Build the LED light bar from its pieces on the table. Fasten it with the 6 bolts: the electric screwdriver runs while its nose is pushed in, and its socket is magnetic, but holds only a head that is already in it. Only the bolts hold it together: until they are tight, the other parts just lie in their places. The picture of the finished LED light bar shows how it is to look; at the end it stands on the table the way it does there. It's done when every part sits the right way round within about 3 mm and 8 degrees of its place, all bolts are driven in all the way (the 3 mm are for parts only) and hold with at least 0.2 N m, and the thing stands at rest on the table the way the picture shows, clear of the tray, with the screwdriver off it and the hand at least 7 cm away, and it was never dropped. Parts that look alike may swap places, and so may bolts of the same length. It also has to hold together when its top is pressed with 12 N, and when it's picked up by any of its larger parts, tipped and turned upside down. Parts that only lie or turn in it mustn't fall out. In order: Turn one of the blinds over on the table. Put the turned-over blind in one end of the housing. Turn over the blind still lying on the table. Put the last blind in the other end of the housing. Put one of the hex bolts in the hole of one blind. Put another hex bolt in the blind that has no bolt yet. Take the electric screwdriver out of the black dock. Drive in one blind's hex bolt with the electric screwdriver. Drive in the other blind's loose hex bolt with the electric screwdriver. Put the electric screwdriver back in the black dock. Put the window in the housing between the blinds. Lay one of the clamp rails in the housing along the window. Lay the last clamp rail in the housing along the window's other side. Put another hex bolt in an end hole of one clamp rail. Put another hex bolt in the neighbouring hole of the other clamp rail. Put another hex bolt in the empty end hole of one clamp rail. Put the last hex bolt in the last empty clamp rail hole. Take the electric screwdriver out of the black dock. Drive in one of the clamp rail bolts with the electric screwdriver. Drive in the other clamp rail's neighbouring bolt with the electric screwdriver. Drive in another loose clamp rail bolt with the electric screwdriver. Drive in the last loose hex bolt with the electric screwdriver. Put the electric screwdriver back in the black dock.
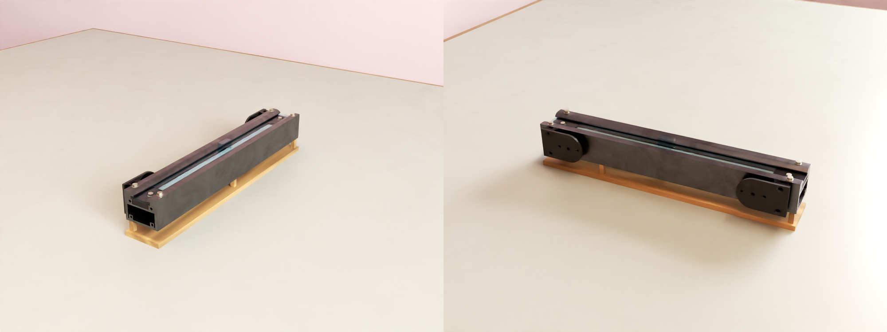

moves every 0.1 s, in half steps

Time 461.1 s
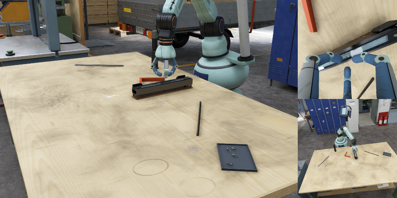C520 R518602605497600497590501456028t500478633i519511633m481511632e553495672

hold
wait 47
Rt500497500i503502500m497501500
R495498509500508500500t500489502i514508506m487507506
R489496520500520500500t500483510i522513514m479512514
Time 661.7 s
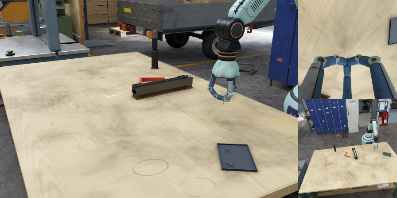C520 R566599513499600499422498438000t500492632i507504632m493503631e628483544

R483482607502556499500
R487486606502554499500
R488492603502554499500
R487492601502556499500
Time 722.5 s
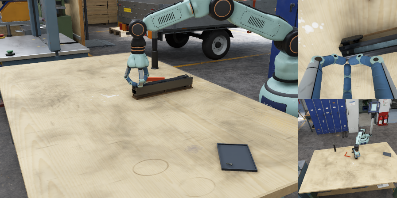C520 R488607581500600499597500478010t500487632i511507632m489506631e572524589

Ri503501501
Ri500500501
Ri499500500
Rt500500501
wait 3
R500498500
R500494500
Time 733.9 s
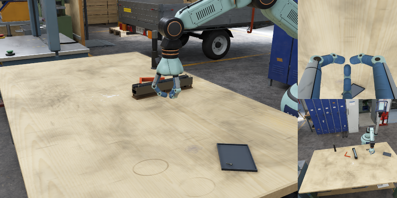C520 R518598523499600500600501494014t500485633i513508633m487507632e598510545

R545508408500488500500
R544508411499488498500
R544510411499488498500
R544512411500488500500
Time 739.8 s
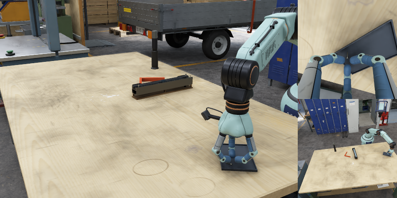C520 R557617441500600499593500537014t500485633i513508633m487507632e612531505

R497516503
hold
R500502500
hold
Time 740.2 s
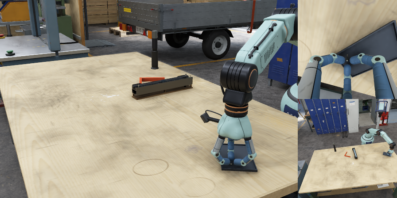C520 R557619442500600499593500537014t500485633i513508633m487507632e612532505

R500500500
R500500500
R500504500
R502510499
R502510499
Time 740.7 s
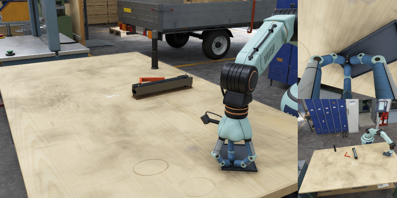C520 R557620442500600499593500537014t500485633i513508633m487507632e612532505

R500508500
R500506500
R500504500
R500504500
R500506500
R500500500
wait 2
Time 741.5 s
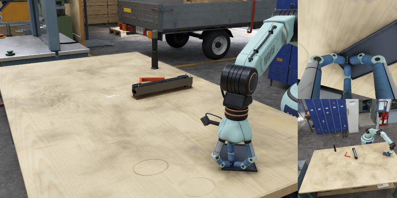C520 R557621442500600499593500537014t500485633i513508632m487507632e612533505

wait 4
Rt500505500i496497500m504498500
hold
Rt500505500i496497500
Rt500505500i496498500m504498500
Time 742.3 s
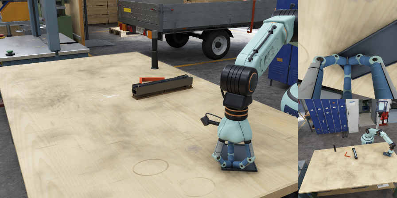C520 R557621442500600499593500537004t500490633i509505632m491505632e612533505

Rt500505500i496498500m504498500
R500502500t500502500i496498500m502499500
Rt500501499i498499498m502498498
Rt500501498
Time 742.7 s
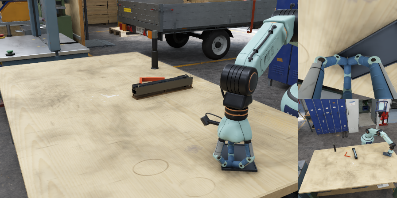C520 R557621442500600499593500537001t500492633i507504633m492505633e612533505

R500502500
Rm502499498
hold
hold
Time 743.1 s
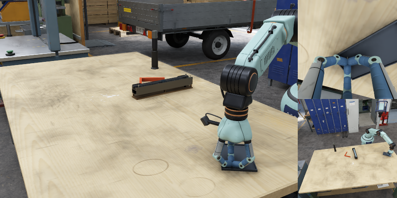C520 R557621442500600499593500537001t500492632i508504632m492505632e612533505

hold
R499502498
hold
R500502500
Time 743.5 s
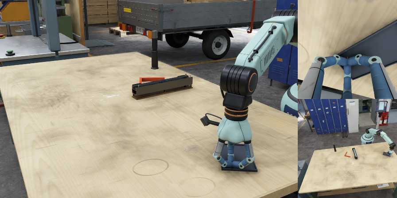C520 R557621442500600499593500537001t500492632i508504632m492505632e611533505

hold
hold
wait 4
R500500500
R500498500
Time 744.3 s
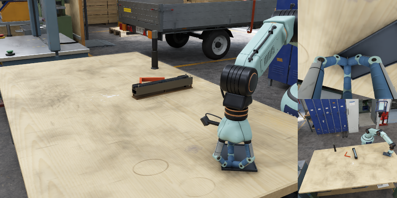C520 R557621442500600499593500537001t500492632i508504632m492505632e612533505

R500496500
R500492500
R500488500
R500486500
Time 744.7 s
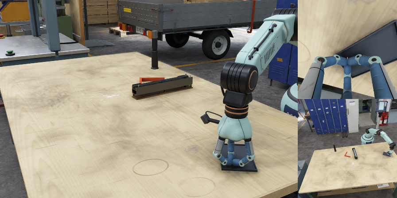C520 R557619442500600499593500537001t500492632i508505632m492505631e612532505

R501488506500504500500
R501494517500514500500
R501494528500530500500
R499490538500544500500
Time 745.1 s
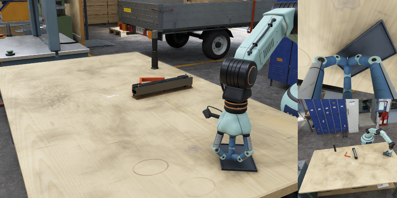C520 R558617446500600499598500522001t500492632i508505632m492505631e612527507

R499488548500550500500
R500486556500554500500i498498498
R501486558500554500500
R499488559502554499500
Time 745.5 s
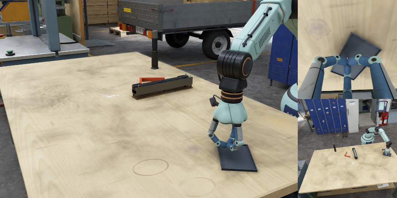C520 R557615457499600499599501486001t500492632i508504632m492505631e612516514

R501496554502554499500
R501504548500554500500
R502510534500546500500
R500512520502534499500
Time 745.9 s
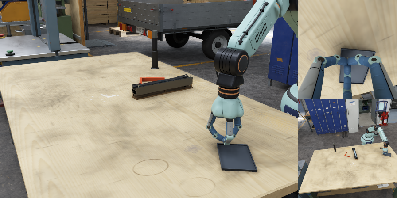C520 R558616467499600499585500447001t500492632i508504632m492505631e613510519

R498512512502522499500m501500500
hold
hold
hold
hold
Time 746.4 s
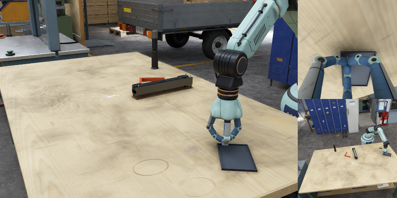C520 R558617468499600500581500441001t500492632i508504632m492505631e612510520

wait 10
Ri497498498
hold
hold
R500500504
R501500506
R500502511
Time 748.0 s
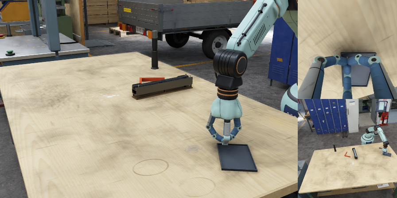C520 R557617469499600499581500441001t500492632i508504632m492505632e612510520

R502506514
R501508513
R500506511
R501506508
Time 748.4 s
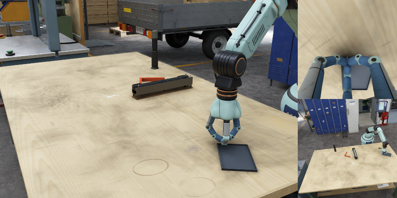C520 R558618472499600500581500441001t500492632i508504632m492505632e612509521

R502506504
R501506502
R500506500
R500504500
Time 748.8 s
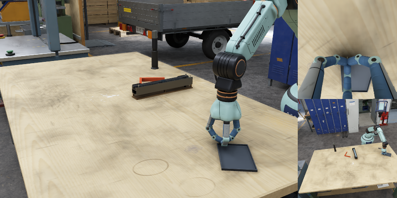C520 R558620472499600500581500441001t500492632i508504632m492505632e612509521

R500502500
R500502500
hold
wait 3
Ri497498497
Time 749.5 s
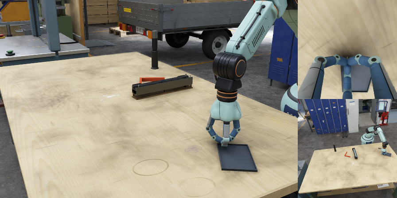C520 R558620472499600499581500441001t500492632i508504632m492505631e612509521

hold
Rt500501499i498499498
Rt500501500i499500500m501500500
Rt500498500i502501500m498501500
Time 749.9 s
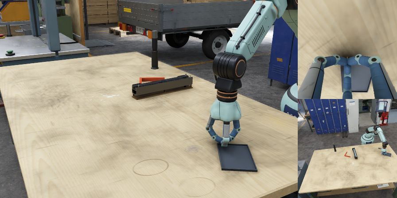C520 R558620472499600500581500441001t500492632i508504632m492505631e612509521

Rt500497500i503502500m497502500
hold
Rt500497500m499501500
hold
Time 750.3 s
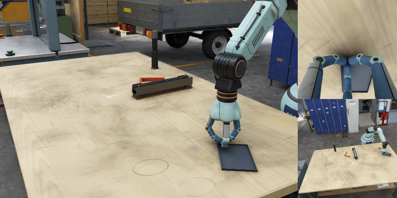C520 R558620472499600500581500441007t500489632i510506632m490506631e612509521

R500500504m500500501
hold
Rm499500501
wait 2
R499500498
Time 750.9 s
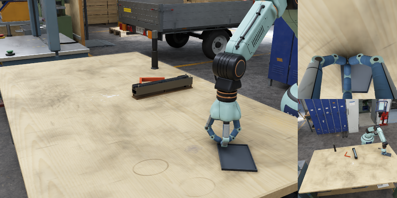C520 R558620473499600500581500441009t500488632i511506632m489507632e612509521

hold
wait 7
Rt500503500i497499500m503498500
Rt500504500i496498500m504497500
Rt500504500m504497500
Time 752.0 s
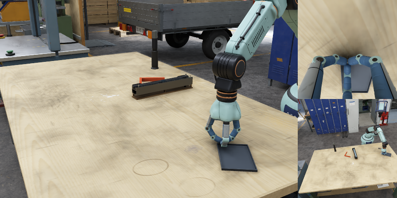C520 R558620473499600500581500441003t500491632i508505632m492505633e612509521

Rt500504501i496497501m504497500
Rt500499500i500499500m501499499
R500502500t500501499i498499498m503499497
Rt500501498
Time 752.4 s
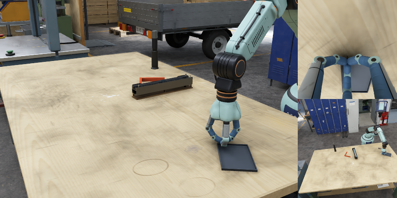C520 R558620472499600500581500441001t500491632i508504632m492504633e612509521

hold
hold
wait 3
R500500500m503498498
R500496500i497499498
